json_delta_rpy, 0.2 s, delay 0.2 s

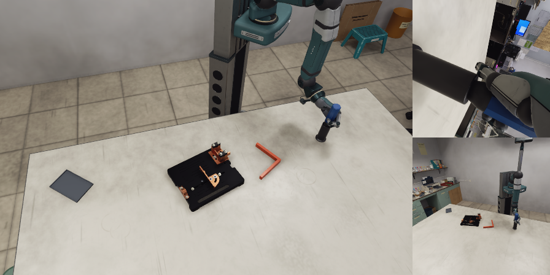R 533 -293 117, 33 -84 -43, 93 36 0, 0, tips 64 96 79, 21 44 89, 5 37 78. Base. Camera 514 -1275 1047, -33 55 -76, 86 52 0

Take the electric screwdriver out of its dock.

{"arm": {"position": {"x": -0.2, "y": -0.8, "z": 30.1}}}
